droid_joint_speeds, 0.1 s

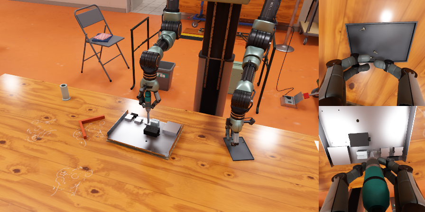R joints 3 -2 87 -3 -88 94, 437 -235 134, 2 -3 -100, -6 -100 3, 19, tips 0 -18 145, 12 20 146, -12 16 146. L joints 12 -7 54 -7 -66 -156, 442 171 26, 0 0 -100, 94 33 0, 7, tips 0 12 130, 12 -11 131, -12 -11 131. Torso joints 932. Base. Camera 1380 127 827, -78 -26 -57, -32 95 2

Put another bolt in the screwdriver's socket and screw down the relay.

[0.00, 0.00, -0.02, 0.00, 0.02, 0.00, 0.97, 0.000, 0.000, 0.000, 0.000, 0.000, 0.000, 0.000, 0.000, 0.000, 0.00, 0.00, 0.00, 0.00, 0.00, 0.00, 0.95, 0.000, 0.000, 0.000, 0.000, 0.000, 0.000, 0.000, 0.000, 0.000, 0.000, 0.000, 0.000, 0.00]
